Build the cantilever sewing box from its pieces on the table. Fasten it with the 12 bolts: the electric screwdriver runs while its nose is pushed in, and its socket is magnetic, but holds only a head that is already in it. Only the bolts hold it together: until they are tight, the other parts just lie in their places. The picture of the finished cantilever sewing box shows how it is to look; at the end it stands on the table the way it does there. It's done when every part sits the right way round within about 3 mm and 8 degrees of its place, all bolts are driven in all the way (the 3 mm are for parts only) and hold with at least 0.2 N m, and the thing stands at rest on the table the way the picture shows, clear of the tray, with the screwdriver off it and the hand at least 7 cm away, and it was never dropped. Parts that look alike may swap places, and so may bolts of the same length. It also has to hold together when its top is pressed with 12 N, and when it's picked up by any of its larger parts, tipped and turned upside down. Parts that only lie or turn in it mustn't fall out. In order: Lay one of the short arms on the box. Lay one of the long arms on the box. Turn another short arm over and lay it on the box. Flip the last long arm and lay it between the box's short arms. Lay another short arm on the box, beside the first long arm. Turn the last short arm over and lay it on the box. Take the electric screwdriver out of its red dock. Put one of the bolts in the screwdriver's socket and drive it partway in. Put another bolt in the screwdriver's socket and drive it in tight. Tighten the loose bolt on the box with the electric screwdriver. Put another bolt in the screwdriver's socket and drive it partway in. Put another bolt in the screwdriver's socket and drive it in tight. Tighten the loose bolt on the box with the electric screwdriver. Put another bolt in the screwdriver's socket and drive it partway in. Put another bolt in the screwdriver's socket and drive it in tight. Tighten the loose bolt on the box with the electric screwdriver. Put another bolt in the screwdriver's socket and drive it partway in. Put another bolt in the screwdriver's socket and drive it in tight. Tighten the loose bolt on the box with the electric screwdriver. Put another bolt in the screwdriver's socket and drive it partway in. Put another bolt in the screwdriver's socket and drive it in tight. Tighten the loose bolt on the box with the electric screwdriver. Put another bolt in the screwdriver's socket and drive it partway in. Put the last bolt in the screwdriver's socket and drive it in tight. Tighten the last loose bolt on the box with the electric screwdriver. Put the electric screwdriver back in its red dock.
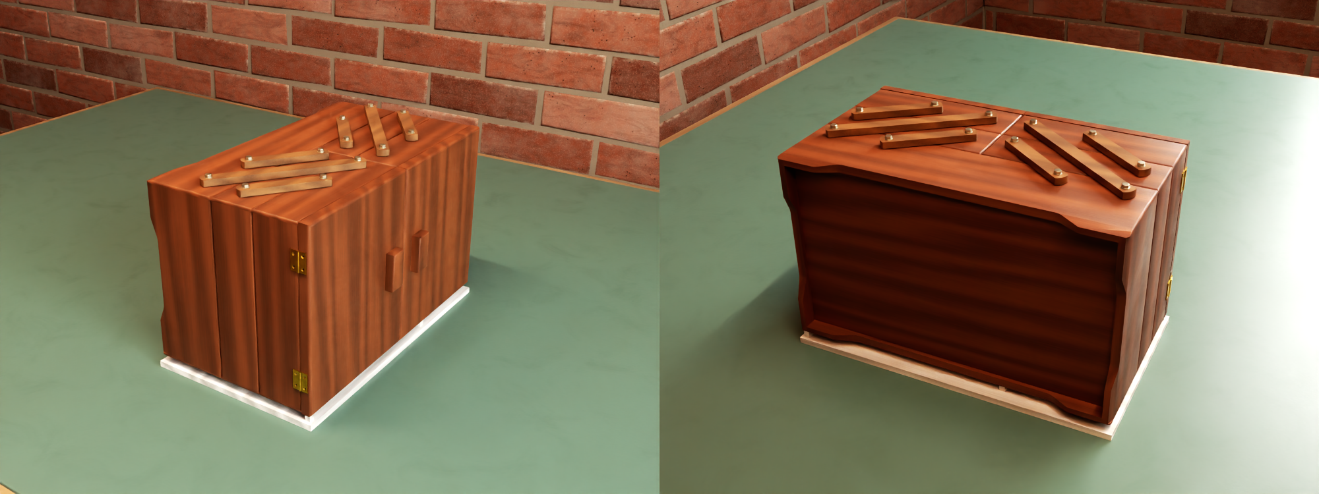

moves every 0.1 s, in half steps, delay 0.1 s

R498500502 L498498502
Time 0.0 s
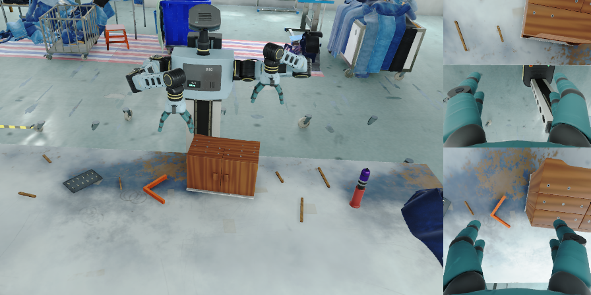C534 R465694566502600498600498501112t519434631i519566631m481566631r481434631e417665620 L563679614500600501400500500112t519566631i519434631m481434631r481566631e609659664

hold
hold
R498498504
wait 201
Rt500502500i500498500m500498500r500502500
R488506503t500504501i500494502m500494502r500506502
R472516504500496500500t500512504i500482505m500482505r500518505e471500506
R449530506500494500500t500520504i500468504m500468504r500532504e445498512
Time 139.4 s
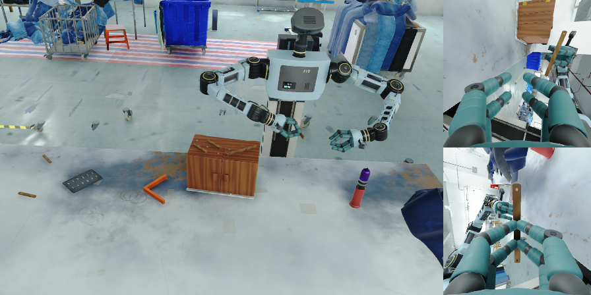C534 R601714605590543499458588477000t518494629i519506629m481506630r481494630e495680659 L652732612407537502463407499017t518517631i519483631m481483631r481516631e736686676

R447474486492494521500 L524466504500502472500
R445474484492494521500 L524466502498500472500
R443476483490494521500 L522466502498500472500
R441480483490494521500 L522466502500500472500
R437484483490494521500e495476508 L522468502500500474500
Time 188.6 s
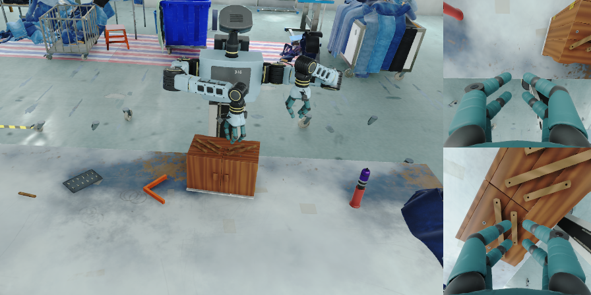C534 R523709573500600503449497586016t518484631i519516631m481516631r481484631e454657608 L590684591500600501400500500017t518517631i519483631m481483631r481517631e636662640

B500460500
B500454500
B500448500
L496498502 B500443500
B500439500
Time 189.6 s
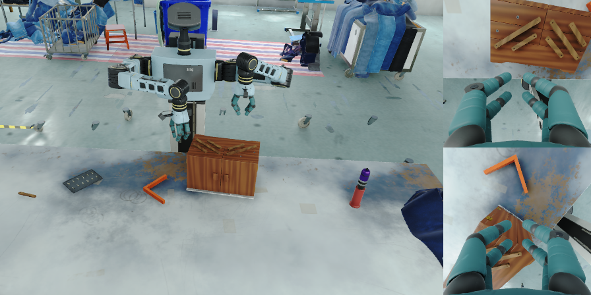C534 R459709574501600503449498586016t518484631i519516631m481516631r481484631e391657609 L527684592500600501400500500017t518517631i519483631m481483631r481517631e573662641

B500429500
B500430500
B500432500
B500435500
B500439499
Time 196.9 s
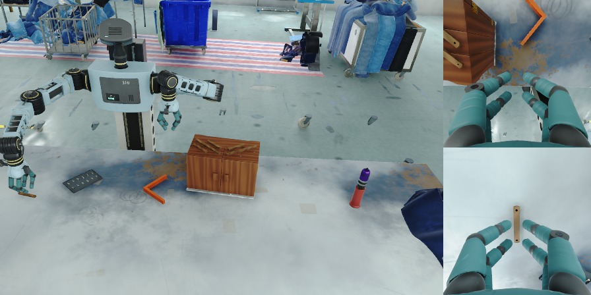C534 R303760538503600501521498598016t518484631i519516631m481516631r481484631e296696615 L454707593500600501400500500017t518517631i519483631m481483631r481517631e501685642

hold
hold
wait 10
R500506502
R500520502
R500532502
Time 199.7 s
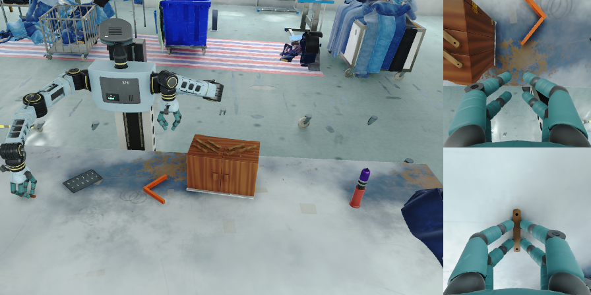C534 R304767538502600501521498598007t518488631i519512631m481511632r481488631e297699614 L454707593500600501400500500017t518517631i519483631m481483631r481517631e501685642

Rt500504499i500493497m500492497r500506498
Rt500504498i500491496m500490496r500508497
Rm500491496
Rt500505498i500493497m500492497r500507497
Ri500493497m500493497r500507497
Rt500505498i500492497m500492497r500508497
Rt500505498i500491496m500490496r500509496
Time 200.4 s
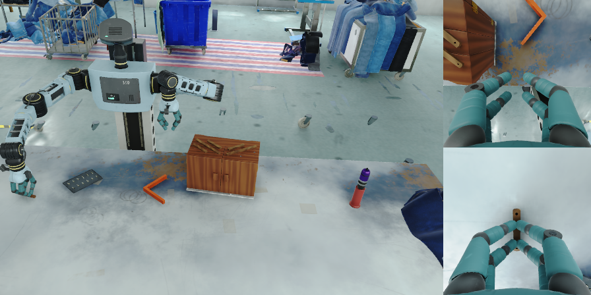C534 R304766538502600501521498598000t518493629i519505629m481505630r481493629e297699614 L454707593500600501400500500017t518517631i519483631m481483631r481517631e501685642

Rt500506497i500490495m500489495r500510495
Rt500507497i500489495m500488494r500511495
Ri500488494m500487493r500513494
Rt500508496i500486493m500486492r500514493
Rt500509496i500485492m500485492r500515492
Ri500484492m500484491r500516492
Rt500510495i500483491m500482490r500517491
R500500504t500511494i500482490m500481489r500518490
R498498504t500512494i500481489m500480488r500520489
R498492502t500513493i500480488m500479487r500521488
R498486502i500479487m500478487r500522487
R500480502t500514492i500478486m500477485r500523486
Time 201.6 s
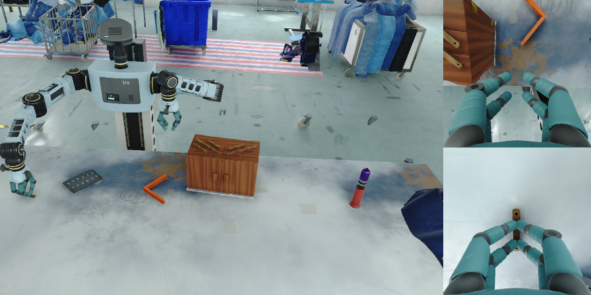C534 R303765538502600501521498598000t518493629i519505629m481505630r481493629e297699614 L454707593500600501400500500017t518517631i519483631m481483631r481517631e501685642

R500474502t500515492i500477486m500476485r500524486
R500468502i500476485m500475484r500525485
R500470504t500516491i500475484m500474483r500526484
Rt500517490i500474482m500473481r500527482
Rt500518490i500473482m500472481r500528482
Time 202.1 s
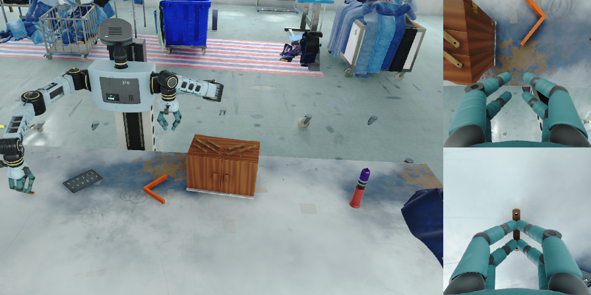C534 R303760538502600501521498598000t518493629i519505629m481505630r481493630e296696615 L454707593500600501400500500017t518517631i519483631m481483631r481517631e501685642

Rt500519489i500472480m500471479r500529480
R500498502i500471480m500470479
Rt500520488i500470478m500469477r500530478
Ri500469477r500531477
Rt500521487i500468476m500468475r500532476
Rt500522486i500468475m500467474r500533475
Ri500467474m500466473r500534474
Rt500523485i500466473m500465472r500535473
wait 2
R502498504500498498500 L500496502
R509496513499492492500 L500488502500500506500
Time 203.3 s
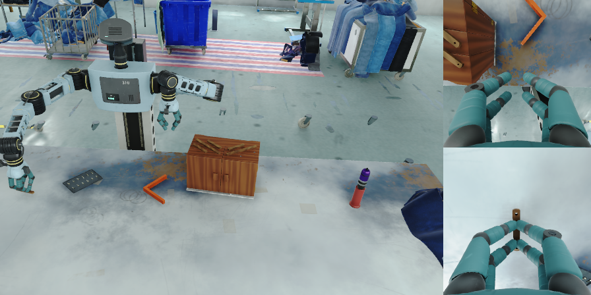C534 R304760538503600501521498598000t518493629i519505629m481505630r481493630e296696614 L454707593500600501400500500017t518517631i519483631m481483631r481517631e501685642

R517494519499484486500 L498476502499500510500e502488506
R522490528498478480500 L498468502501500514500
R524490530498474476500 L496466504501500518500
R524490532496474476500 L484470503500500522500
R526492530496472476500 L468476503500500528500e502494504
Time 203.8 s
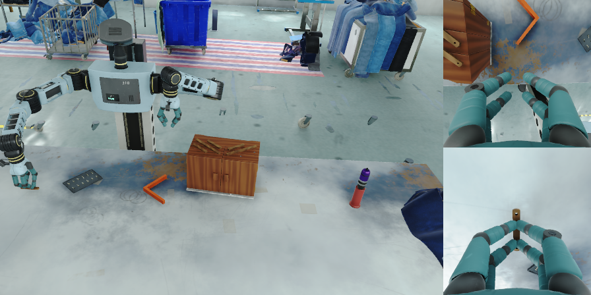C534 R308758542515599501506498600000t518493629i519505629m481505630r481493630e288697619 L453701593489599501401489500017t518517631i519483631m481483631r481517631e502684643

R528492532496472476500 L458480503500500530500
R526492532494474475500 L452482504499500532500
R526492532494474475500 L448490504499500532500
R526492532492474475500 L441496505501500532500
R526492532492474475500 L440504503501500532500
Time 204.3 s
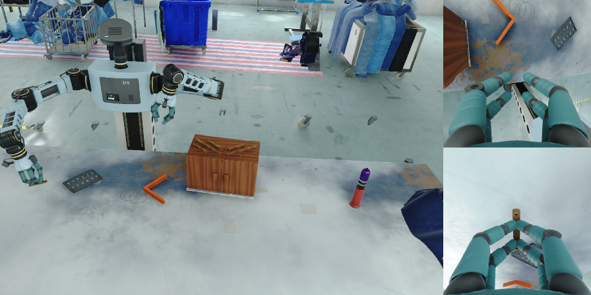C534 R314757549532595501487504599000t518493629i519505629m481505630r481493630e280698624 L442698594468595501405468500017t518517631i519483631m481483631r481517631e502684644

R526490530492474475500 L440510503501500534500
R526492530490476475500 L442518503499500534500m500501500
R526490530490476475500 L444524504499500534500
R526492532488476475500e478506522 L444532504499500534500
R526490530488476475500 L446536502499500532500
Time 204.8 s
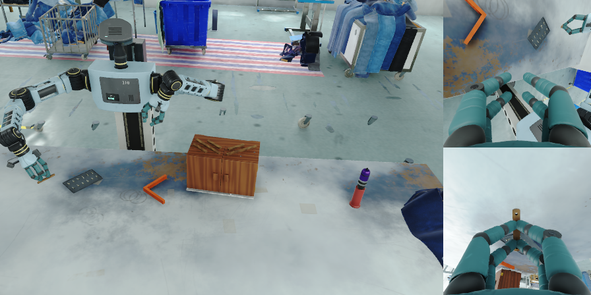C534 R320755555547588501471515594000t518493629i519505629m481505630r481493630e275700630 L429702594447584502415447500017t518517631i519483631m481484631r481517631e503687646

R528492530488476477500 L450540502501500532500
R528492530486478477500 L454542500501500532500
R526492532486478477500 L456546502499498532500
R524492532484478475500 L456546504499498532500
R524492532484478475500 L455548506499500532500
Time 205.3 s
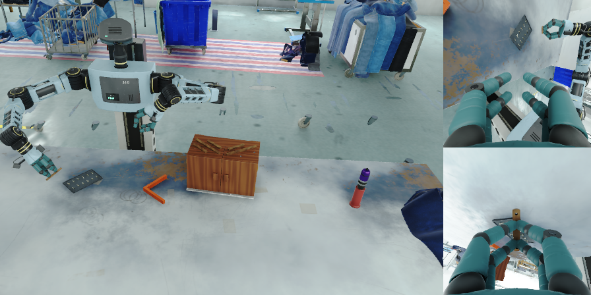C534 R326753561561579501459530586000t518493629i519505629m481505630r481493630e270702635 L419710594429570502430429499017t518517631i519483631m481484631r481517631e505692649

R528492530482480476500 L455548506499500532500
R526492528482480476500 L456550504500500530500
R526492528482482476500 L456548502500500530500
R524494528482482476500 L456548502500500530500
R526494530480482476500 L456550502499498532500
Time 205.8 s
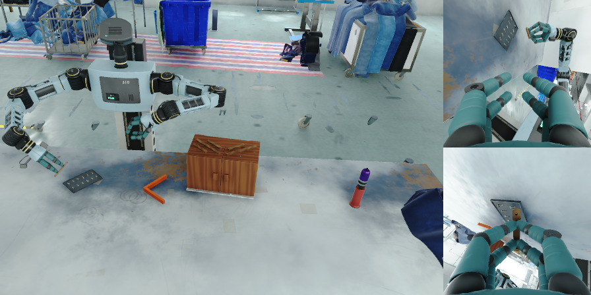C534 R332752567573568501454548575000t518493629i519505629m481505630r481493630e267705640 L409720594415553503447415499017t518517631i519483631m481484631r481517631e506697650

R526494530480482476500 L456550502499498532500
R528492530478482476500 L456550502500500530500
R528492530478484476500 L454548502500500530500
R528494530478484476500 L454548502500500530500
R528494530478486476500 L454548502502498530500
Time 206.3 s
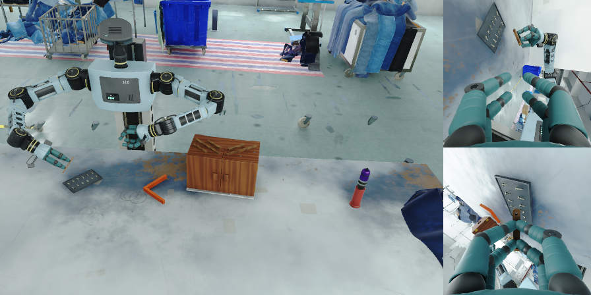C534 R338750572584555501455567560000t518493629i519505629m481505630r481493630e265708645 L399729594405532503468405499017t518517631i519483631m481484631r481517631e503705648

R526494530478486476500 L454548502502498530500
R526492530478488476500 L456548502500498530500
R528492530476488476500 L456546502500500530500
R528492530476488476500 L456542502500500526500
R528492530476490476500 L456534502500500522500
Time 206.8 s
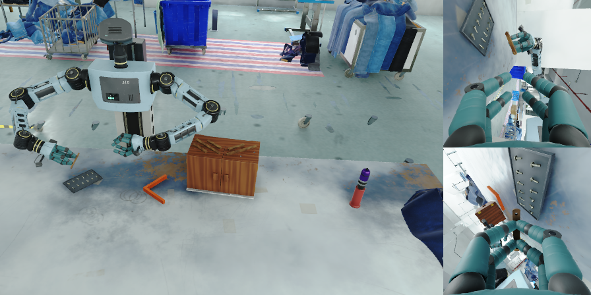C534 R344748578592540501463582543000t518493629i519505629m481505630r481493630e264711649 L389739594401511503489401499017t518517631i519483631m481484631r481517631e498718645

R526492530474490476500 L458528503501498518500
R526494530474492476500 L458524503499498516500
R526494530474492476500 L458516503499498512500
R528494530474492476500 L458510503
R530494530474494476500 L458504503
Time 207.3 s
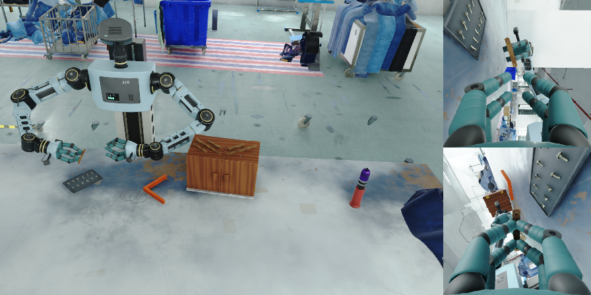C534 R350746584597524501476594524000t518493629i519505629m481505630r481493630e263714653 L380743594400500503500400499017t518517631i519483631m481484631r481517631e491727642

R530494530474494476500 L458500503e478508476
R530492530474496478500 L462498503
R528494530474496478500e503518508 L468498503
R528494528474498478500 L474498504
R524494528476498478500 L480500504
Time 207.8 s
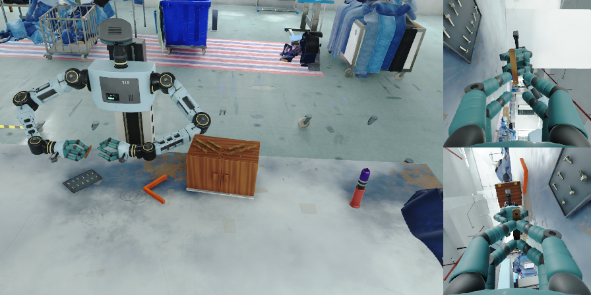C534 R356745590600508501492600505000t518493629i519505629m481505630r481493630e264718655 L372743594400500502500400499017t518517631i519483631m481484631r481517631e487729639

R517494519483500485500 L486500503
hold
hold
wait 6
R502500502 L498500502
L488500499
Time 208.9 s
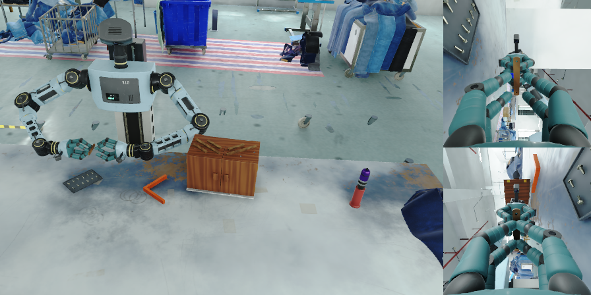C534 R358744593600502500498600498000t518493629i519505629m481505630r481493630e265720656 L370743594400500502500400499017t518517631i519483631m481484631r481517631e486730638

L476502498
L472502498
L474502500
L480500502
L484498503
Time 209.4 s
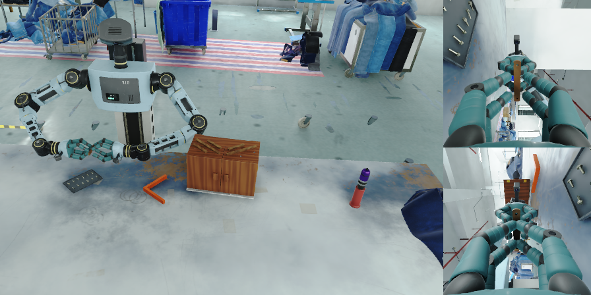C534 R358744593600502500498600498000t518493629i519505629m481505630r481493630e265720656 L365744594400500503500400499017t518517631i519483631m481484631r481517631e482731635

hold
hold
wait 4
Lt500499500i500501500m500501500r500499500
Lt500495500i500505500m500504500r500495500
hold
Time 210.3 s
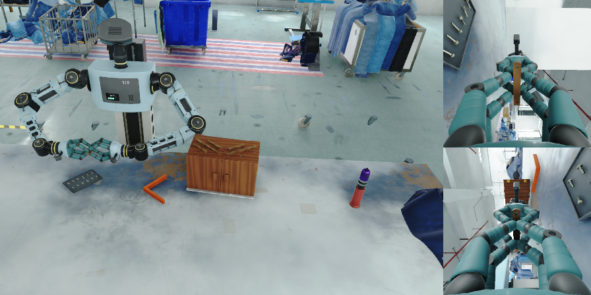C534 R358744593600502500498600498000t518493629i519505629m481505630r481493630e265720656 L363744594400500502500400499015t518515631i519485631m481485631r481515631e481731635

Lt500495500i500505500m500504500r500495500
Lt500495500i500502500m500505500r500495500
Lt500494497i500509496m500509496r500490496
Lt500484492i500525486m500524487r500475486
Lt500476485i500538474m500537474r500464474
Lt500477486i500536474m500536474r500464473
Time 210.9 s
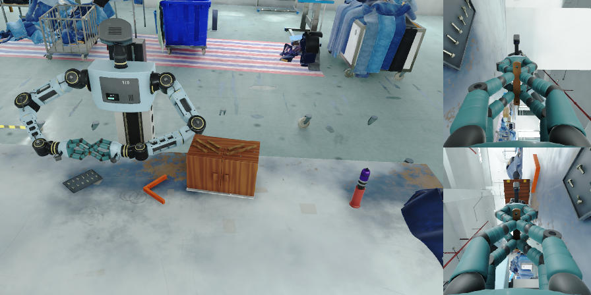C534 R358744593600502500498600498000t518493629i519505629m481505630r481493630e264720656 L364744594400500502500400499000t518506628i519494628m481494628r481506629e482731635

Lt500480487m500531477r500468476
Lt500479487i500533476m500532476r500467475
Li500533475
hold
Lt500479486
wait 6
Rm500466473r500534474
Rt500515491i500476484m500476483r500524484
Rt500501499i500496497m500496497r500505497
Rt500491501i500510501m500510501r500491501
Rt500490502i500512502m500512502r500490502
hold
Rr500493501
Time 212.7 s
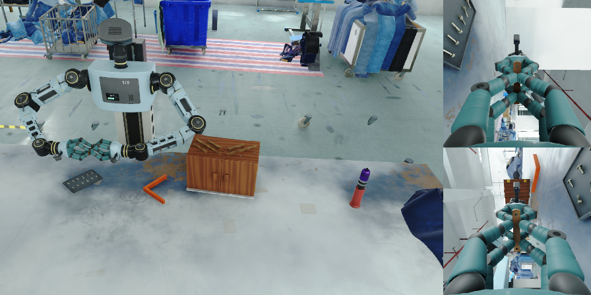C534 R358744593600502500498600498014t518484631i519514631m481514631r481486631e265720656 L363744594400500502500400499000t518506628i519494628m481494628r481506629e481731635

Rm500502500r500497500
R500498502i500501500r500499500
R498498502
R494498502
R484498503
R472498502
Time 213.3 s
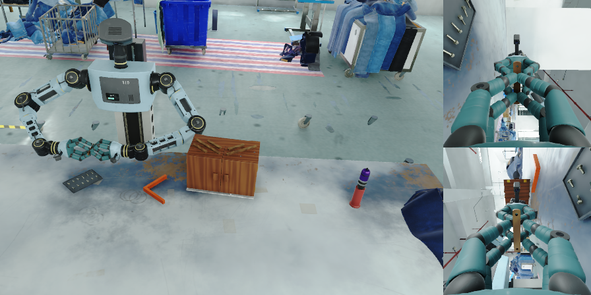C534 R357744593600502500498600498017t518483631i519517631m481516631r481483631e264720657 L363744594400500502500400499000t518506628i519494628m481494628r481506629e481731635

R460498503
R456498502
R466500501
hold
hold
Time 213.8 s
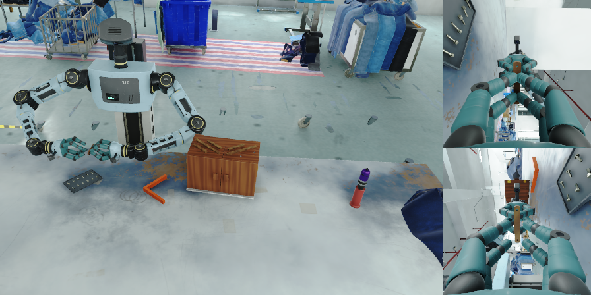C534 R350744593600502500498600498017t518483631i519517631m481516631r481483631e262717659 L363744594400500502500400499000t518506628i519494628m481494628r481506629e481731635

hold
hold
R502498502
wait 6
R500498502500500502500 L506496500498500498500
R496492502500500504500 L520488496494502494500
R494488502499500508500 L537478493491502487500
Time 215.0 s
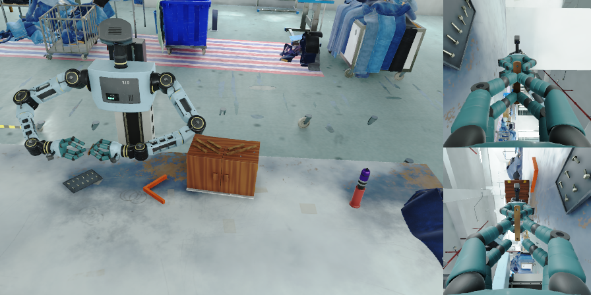C534 R349744593600502500498600498017t518483631i519517631m481516631r481483631e262717659 L364744594400501502499400499000t518506628i519494628m481494628r481506629e482730635

R492486501499500510500 L549468490489502483500
R492486501501500512500 L555464490487500481500
R492486501501500512500 L555462488487502481500
R490484503501500512500 L555462488487502481500
R486480503501500514500 L553464488487502481500
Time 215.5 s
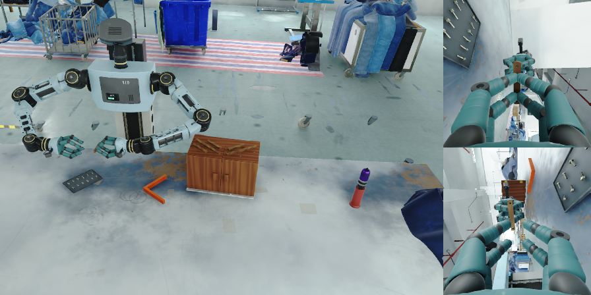C534 R348741593600510500490600498017t518483631i519517631m481516631r481483631e260713660 L374738591401513503487401507000t518506628i519494628m481494628r481506629e491718635

R484478503499500518500 L553466490487502481500
R484474503500498520500 L553466490487504483500
R484474503500498522500 L553468490487504483500
R482474501500498522500 L553466490487504483500
R482474501500500522500 L551466492487504481500
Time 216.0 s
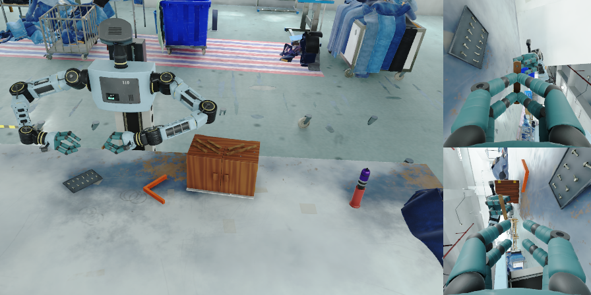C534 R344737593597523501477597498017t518483631i519517631m481516631r481483631e258706662 L385731589404527502474405517000t518506628i519494628m481494628r481505629e497708637

R482474501500500522500 L551464492487504481500e517456511
R482472503500500524500 L551466492487506481500
R480470502500500524500 L549466492489506483500
R480470502500500524500 L547466492489506483500
R478470502500500526500 L547466492489506483500
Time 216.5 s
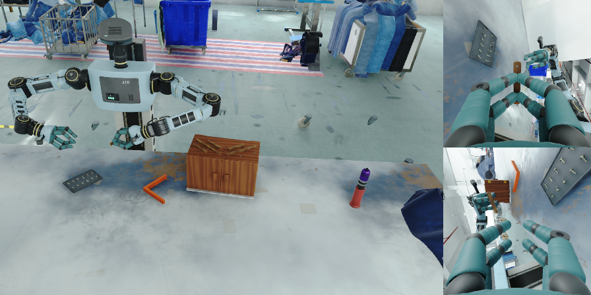C534 R340732593592539501461592498017t518483631i519517631m481516631r481483631e257701664 L396725587408539503463411526000t518506628i519494628m481494628r481505629e500701640

R480470500500500526500 L547466492489506481500
R480468500500500526500 L547468490489506481500
R480468502500500526500 L547470490489506481500
R480468504500500526500 L549470492489506483500
R480470504500500526500 L549470492489506483500
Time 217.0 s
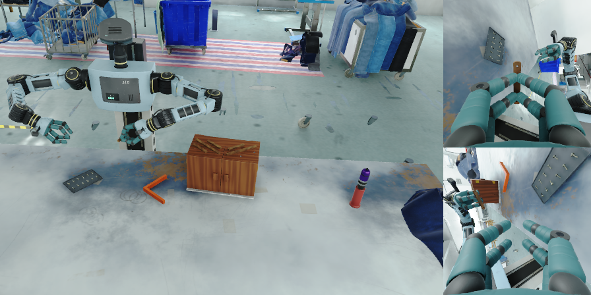C534 R335726593583556501444583498017t518483631i519517631m481516631r481483631e257697664 L406718584414551503452419534000t518506628i519494629m481494628r481505629e502696642

R480468504500500526500 L551472492489506481500
R480468502500500524500 L553474490489508481500
R480468502500500524500 L555474490489508481500
R480468504500500526500 L557474490489508481500
R480468504502500526500 L557476488490508479500
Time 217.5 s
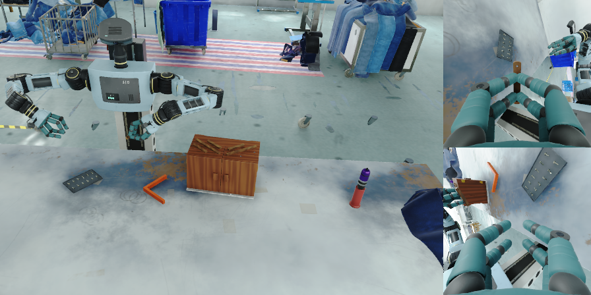C534 R330720593572570501430572499017t518483631i519517631m481516631r481483631e257696662 L418713582422562502444429543000t518506628i519494628m481494628r481505629e502693643

R480468504502500526500 L559478489490510477500
R480470502500500526500 L561480489490510477500
R480472500500498526500 L563482487490512477500
R480472500500498526500 L565484487490512477500
R480470502502500526500 L567488487490512477500
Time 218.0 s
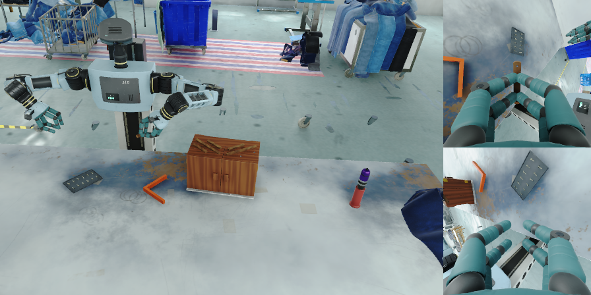C534 R326714594557582501418557499017t518483631i519517631m481516631r481483631e258696657 L431709579433574502438442552000t518506628i519494628m481494628r481505629e502690642

R480470502500500526500 L569492487490512477500e496482496
R480470504500500526500 L569496487490512475500
R480470504500500526500 L571498486490512475500
R480470504500500526500 L571498486492514475500
R480470502500500526500 L572500484492514475500
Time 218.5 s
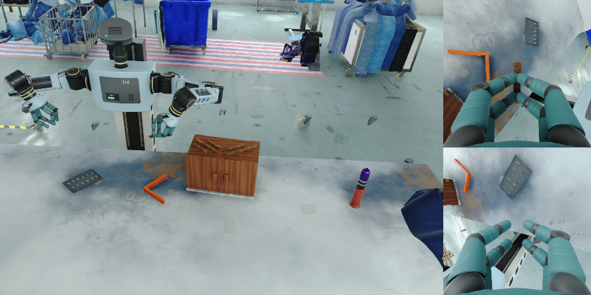C534 R321708594541591502409541499017t518483631i519517631m481516631r481483631e261694650 L446708576446584502434456561000t518506628i519494628m481494628r481505629e502687642

R482470503500500526500 L572500484492514475500
R482472501502500524500e515482469 L572500484492514475500
R482474501502500524500 L572498484494514475500
R482476503500500522500e512474481 L571498486494514475500
R484478503500500522500e509470487 L570500483494514475500e487492485
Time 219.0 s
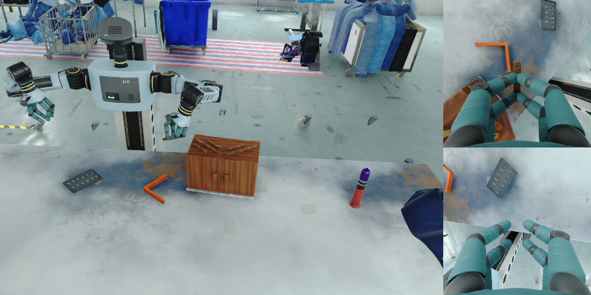C534 R316703594524597502403524499017t518483631i519517631m481516631r481483631e263691645 L462708572461592502435471570000t518506628i519494628m481494628r481505629e500684640

R484478503500498520500e506460496 L572500484494516475500
R484478503500500520500e506454500 L572500482494516475500e485498481
R484478503501500518500e504452504 L572498482494516475500
R486480503499500516500e503454508 L571498486496514474500
R488486505499500514500 L571500490496514474500
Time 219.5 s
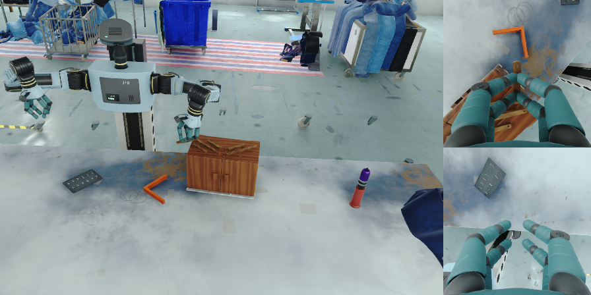C534 R313699594509600503400509499017t518483631i519517631m481516631r481483631e264681645 L478708568477597502439484578000t518506628i519494628m481494628r481505629e498683637

R490488505499500510500e504472506 L571500490496516474500
R492488503499500510500 L571500488496516476500
R494488502499500508500e504472504 L569502489498516476500
R494490504499500508500 L563502489498514478500
R494490504499500508500e504476504 L551500490500512480500
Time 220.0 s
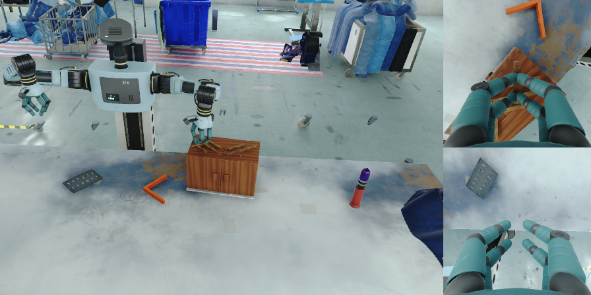C534 R310696594502600502400502498017t518483631i519517631m481516631r481483631e265676646 L494708565494600502446495584000t518506628i519494628m481494628r481505629e496681635

L531500494
hold
hold
hold
hold
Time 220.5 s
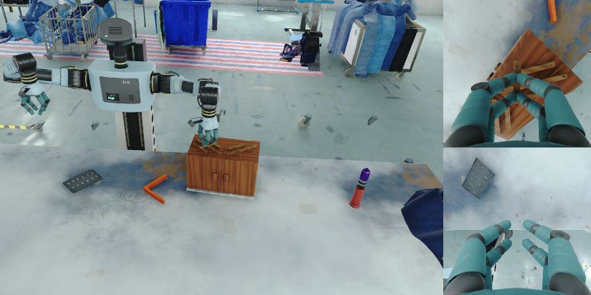C534 R310695594499600502400499498017t518483631i519517631m481516631r481483631e265674647 L499708564501600502449499586000t518506628i519494628m481494628r481505629e496680635

L500500502498500500500
hold
B500505500
B500516500
B500531500
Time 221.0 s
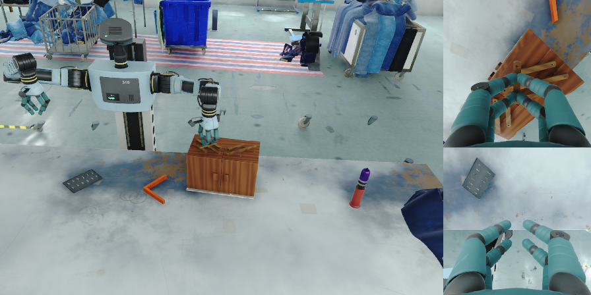C534 R311696594499600502400499498017t518483631i519517631m481516631r481483631e268674647 L501708564501600501449500586000t518506628i519494628m481494628r481505629e499680635

B500544500
B500552500
B500556500
B501556500
B501551500
